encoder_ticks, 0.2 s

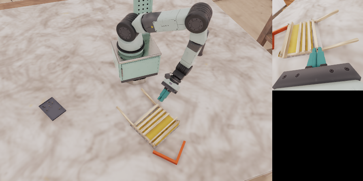R joints -46 61 5 127 -74 53 11, 287 65 63, 34 -70 -62, -90 -43 0, 6. Camera 901 -280 1010, -59 19 -78, 30 95 0
1528,2736,2100,3498,1202,2646,2177,6

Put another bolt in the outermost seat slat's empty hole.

1535,2749,2087,3498,1180,2634,2189,6
